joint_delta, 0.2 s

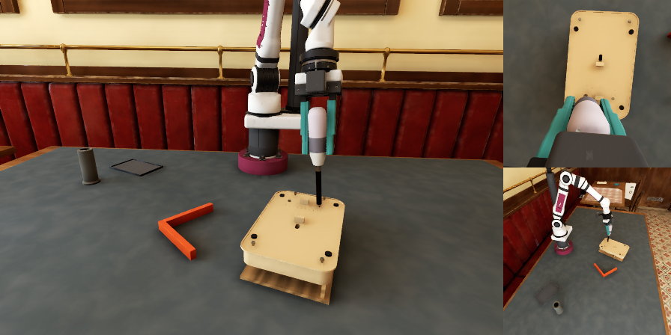R joints -17 15 114 -15 42 27, 391 108 186, 26 4 -97, -30 -95 -11, 33. Camera 898 12 334, -93 -5 -35, -6 100 1

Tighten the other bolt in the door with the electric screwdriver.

R456529456409560570467
